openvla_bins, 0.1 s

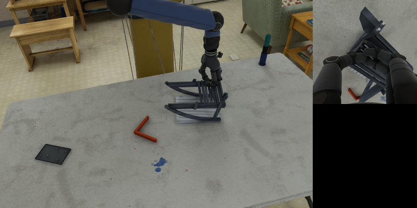R 285 -117 1466, 8 74 67, 57 51 -64, 0, tips 0 -7 158, 15 6 160, -15 6 160. Base. Camera 1038, -7 -75 -66

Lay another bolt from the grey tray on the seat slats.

128 128 128 128 128 128 6 128 127 128 128 130 128 128 130 128 128 128 128
